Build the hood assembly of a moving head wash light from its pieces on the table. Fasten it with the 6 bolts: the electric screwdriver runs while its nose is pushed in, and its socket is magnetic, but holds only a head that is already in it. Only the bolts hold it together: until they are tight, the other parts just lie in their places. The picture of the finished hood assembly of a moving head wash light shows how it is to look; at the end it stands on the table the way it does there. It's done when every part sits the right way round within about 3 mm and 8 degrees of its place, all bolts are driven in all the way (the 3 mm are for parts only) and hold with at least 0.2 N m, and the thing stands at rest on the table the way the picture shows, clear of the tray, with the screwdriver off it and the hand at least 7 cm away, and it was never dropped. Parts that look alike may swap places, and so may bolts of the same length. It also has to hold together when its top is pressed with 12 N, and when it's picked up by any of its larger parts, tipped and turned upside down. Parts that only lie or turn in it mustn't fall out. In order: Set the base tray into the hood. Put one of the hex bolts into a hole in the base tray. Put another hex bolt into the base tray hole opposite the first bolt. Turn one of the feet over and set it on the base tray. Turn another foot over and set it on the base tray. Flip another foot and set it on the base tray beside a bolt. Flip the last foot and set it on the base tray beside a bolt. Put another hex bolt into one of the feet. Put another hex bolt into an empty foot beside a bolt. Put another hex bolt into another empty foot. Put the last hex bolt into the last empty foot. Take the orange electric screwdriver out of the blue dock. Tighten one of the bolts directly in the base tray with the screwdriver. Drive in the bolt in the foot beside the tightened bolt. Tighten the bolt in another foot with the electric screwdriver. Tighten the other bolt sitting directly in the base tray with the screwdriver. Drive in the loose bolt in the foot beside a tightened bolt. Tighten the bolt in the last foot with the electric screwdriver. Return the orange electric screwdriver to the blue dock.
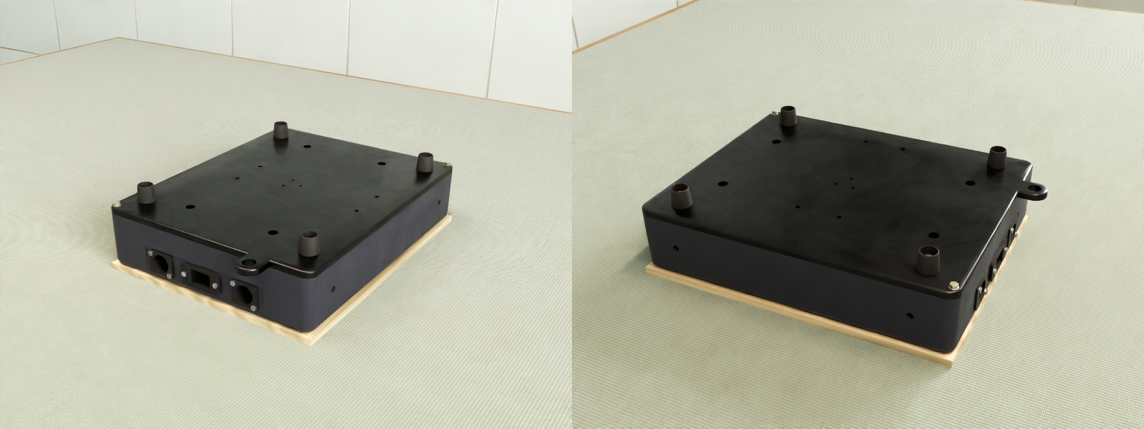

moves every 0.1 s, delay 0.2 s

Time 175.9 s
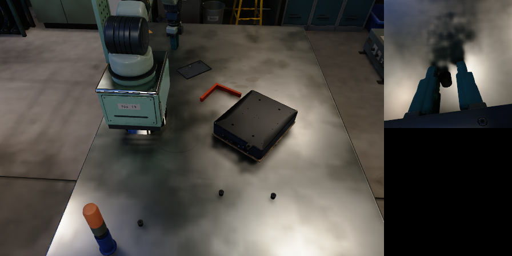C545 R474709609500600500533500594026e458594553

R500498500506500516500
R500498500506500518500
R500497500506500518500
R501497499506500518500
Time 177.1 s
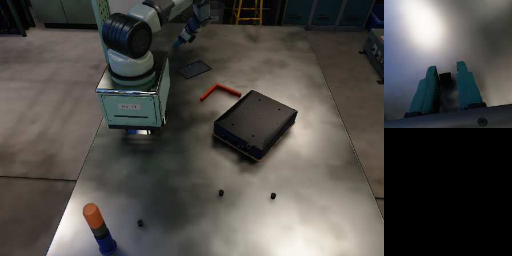C545 R474706609435572522533500595026e503610537

R502499499506500518500
R501501499507500519500
R501501499505500514497
R501501499502500507500
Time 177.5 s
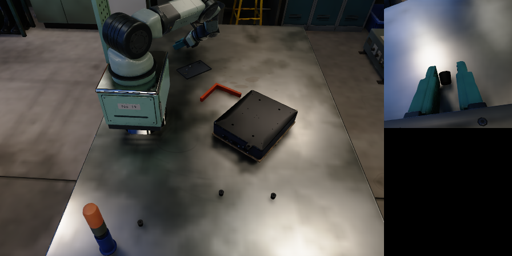C545 R475705609418550528532501595026e508626532

hold
R499501500500500500497
hold
R500500500500500500497
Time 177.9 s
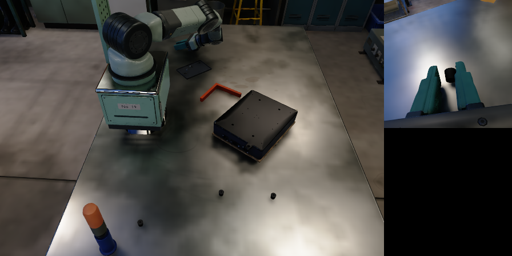C545 R475706608413540529532500595023e508630531

hold
R500500500500500500497
hold
R500500500500500500497
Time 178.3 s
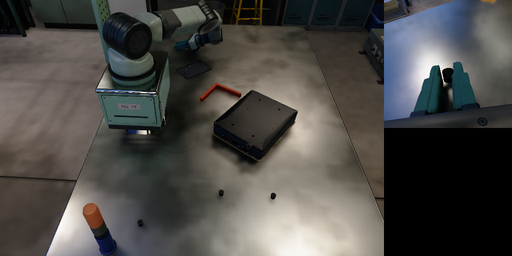C545 R475706609413540529532500595014e508630531

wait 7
Re498497502
hold
hold
hold
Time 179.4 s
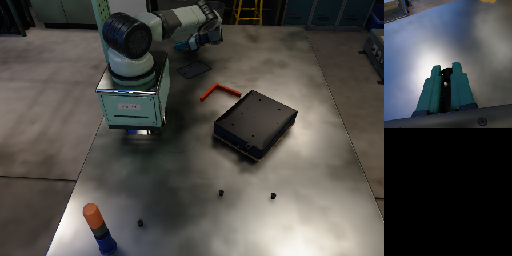C545 R475706609413541529532500595014e507630532

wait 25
R500495500
R500489500
R502479497501500499500
R505470494501500497500
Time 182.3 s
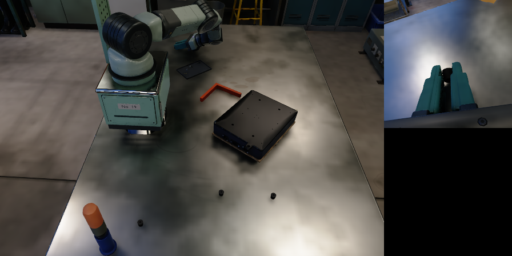C545 R475704609413540529532500595014e508628532

R512467485503499493500
R519469473505498488500
R524475464506497485500
R526482461506497485500
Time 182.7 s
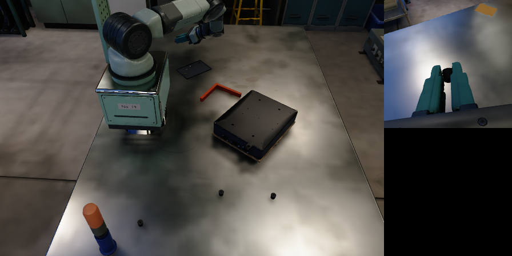C545 R478693605416544530532496595014e513614528

R529488459505497484500
R530491458504497484500
R531492457503497483500
R531493456502497483500
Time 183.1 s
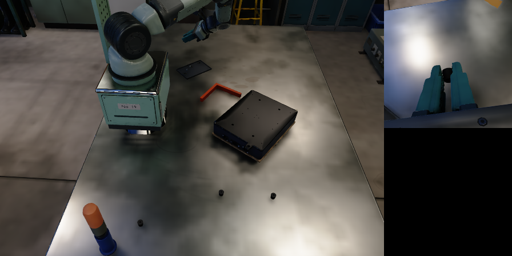C545 R489685588427560532526481595014e520591515

R530495457501497484500
R532498456501497483500
R532500456500497483500
R532501454499498483500
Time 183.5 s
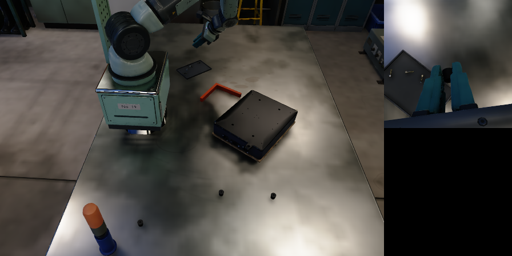C545 R503682569443576532516472595014e521574502

R531502454499498483500
R531502454498497483500
R532502454496497483500
R533501455496497484500
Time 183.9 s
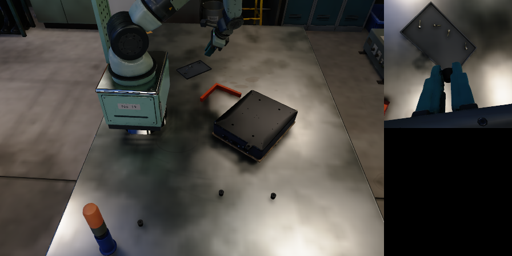C545 R518683546466589530503469595014e518560489

R534500454495498484500
R532500454495498484500
R531500454494497484500
R531499453493498484500
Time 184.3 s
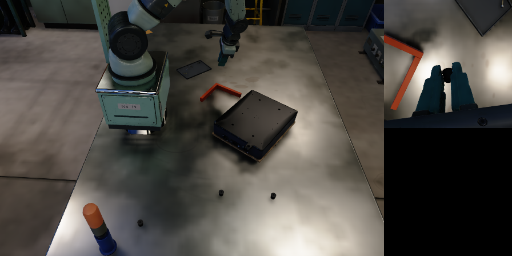C545 R533683526489597523492476597014e514554482

R532499454492498484500
R532500456492498485500
R530501459492498487500
R526502463493498489500
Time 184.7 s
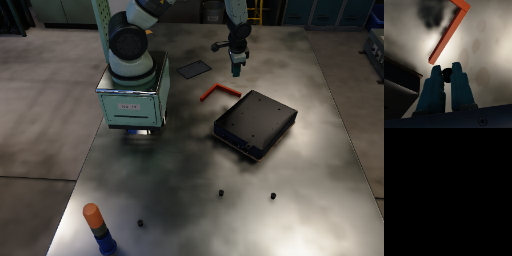C545 R545683508509599515485487598014e511551481

R520507472495499493500
R514513481
R508514490499500499500
R503512496
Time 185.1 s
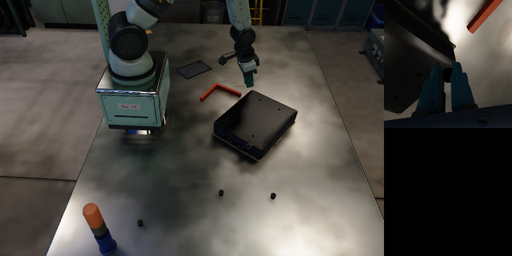C545 R556684492524597506481499598014e512552481

R501507500
R500503501
hold
hold
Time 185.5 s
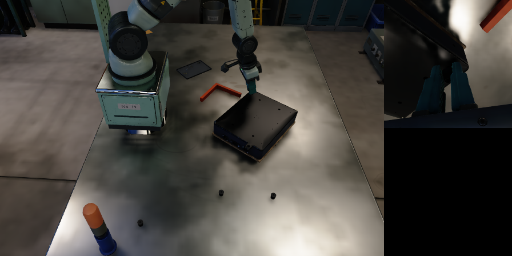C545 R559689489525597505481500598014e516556481

R500500500
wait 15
R500501500
R501502500
R501503500
R500503500
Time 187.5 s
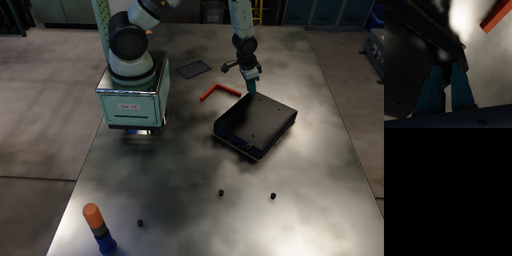C545 R559690489525597505481500598014e517556481

R500502500
R500502500
R499502500
R499502500
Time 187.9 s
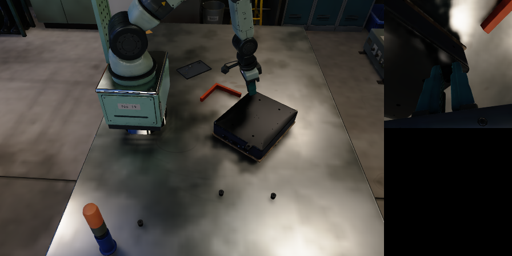C545 R559691489525597505481500598014e517557481

R498502500
R498503499
hold
hold
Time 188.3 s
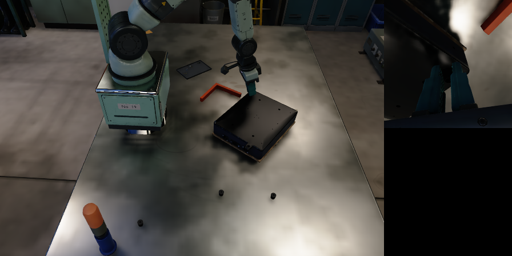C545 R558691489525597505481500598014e517557481

hold
hold
hold
R500501500500500500512
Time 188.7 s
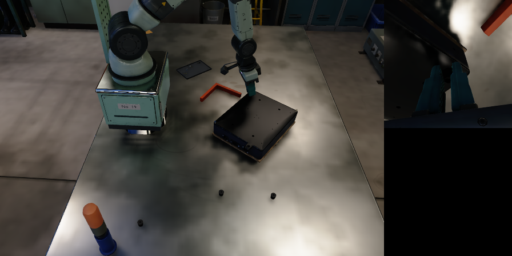C545 R558691489525597505481500598014e517558481

hold
hold
hold
hold
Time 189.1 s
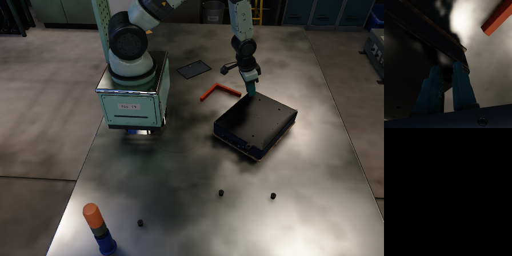C545 R558692489525597505481500598026e518558481

R500500500
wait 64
R500496500
R500490500
R498483494499500501500
R496478484498500502504
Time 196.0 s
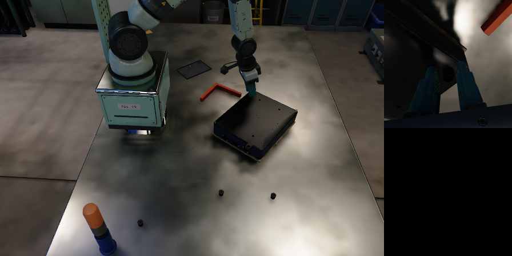C545 R558691489525597505481500598026e517557481

R493481470496502504500
R491490458494503506500
R490498451492504508500
R489503447491505510500
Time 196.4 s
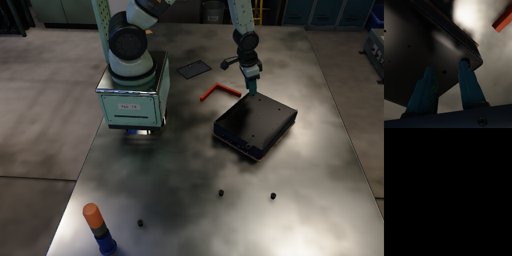C545 R556683480521598501482503598030e512551477

R488504448491504511500
R487504448492504511500
R486504448492505511500
R485504448493505512500
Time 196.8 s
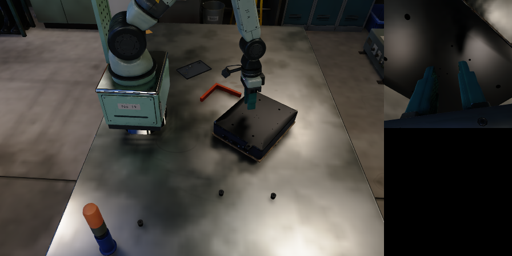C545 R551683457506599487487513598030e513551472

R482504451494504512500
R479503450494504512500
R477502451495505513500
R477501453496505513500
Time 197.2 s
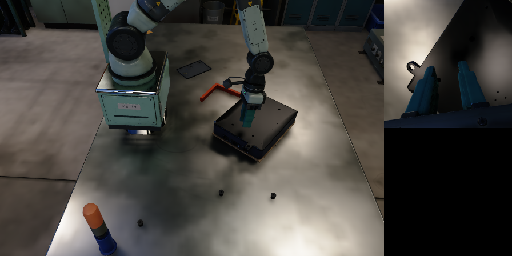C545 R542685432485596477491522597030e519556463

R476500455496504513500
R472500454497504514500
R470501456498505514500
R470501460499505513500
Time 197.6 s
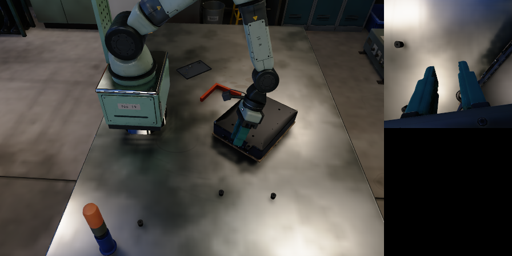C545 R533685414466591474493525597030e521560457

R467501461499504513500
R465500462500504514500
R463500464501505514500
R463501467502505513500
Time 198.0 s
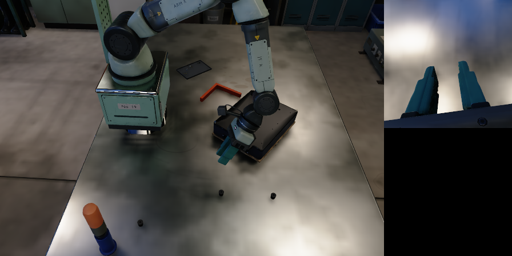C545 R516686394444580477495524597030e525569442

R462502468503504513500
R461503468503504513500
R461504469504504513500
R459504470505504513500
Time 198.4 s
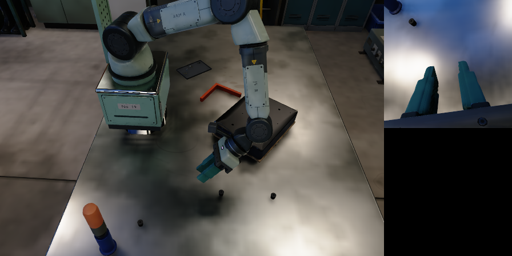C545 R502686381430569484497520598030e525576433

R456505471505505512500
R456506472506505512500
R458507473507504511500
R459508473507504511500
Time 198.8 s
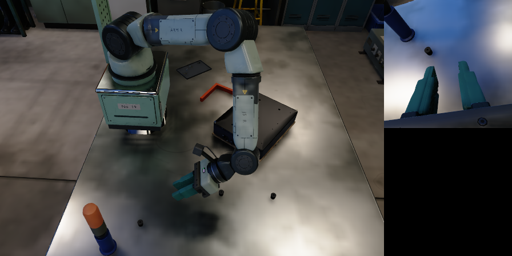C545 R483688368417556494501512599030e523587419

R463512476506503509500
R469517480505502506500
R477519486503501504500
R485519493
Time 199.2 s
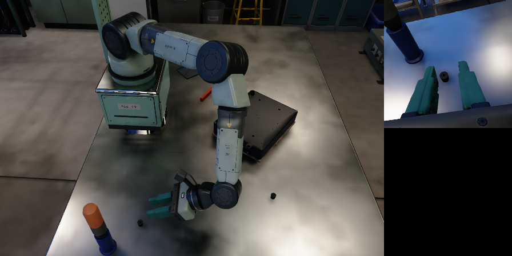C545 R465694356409542505506501600030e515604402

R492516498
R496511500
R499506500
hold
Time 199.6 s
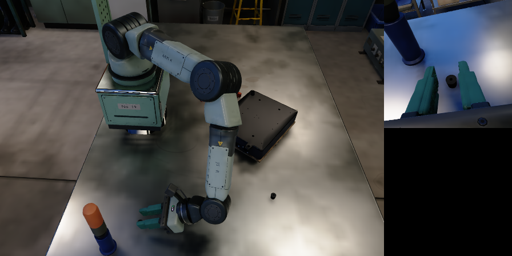C545 R460701354409540506507500600030e513612399

R500501500
hold
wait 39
R498502500
R496506501500501500500
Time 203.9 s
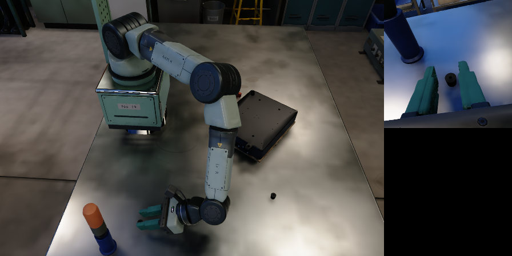C545 R460702354409541506506500600030e513612399

R495508501
R497508501
R498506500
R499504500501500500497
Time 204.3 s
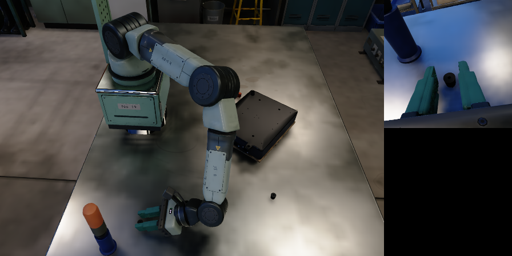C545 R458705354409541506507500600030e512615398

R499502500
R500501500500500500500
R500501500500500500497
hold
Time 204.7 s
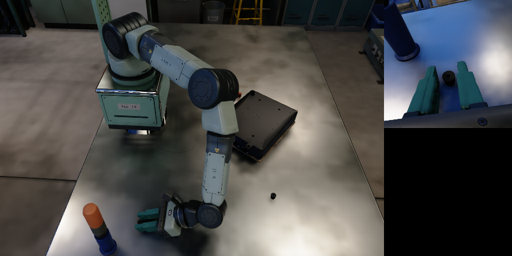C545 R458706354409541507507500600027e511616398

R500500500500500500497
hold
R500500500500500500497
hold
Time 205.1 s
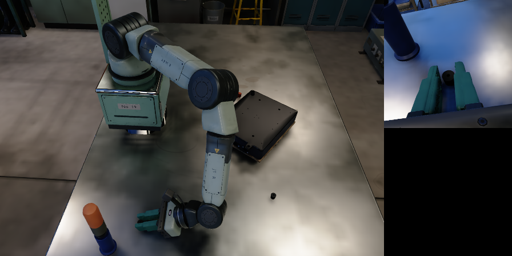C545 R458706354409541507507500600021e511616398

R500500500500500500497
hold
R500500500500500500497
hold
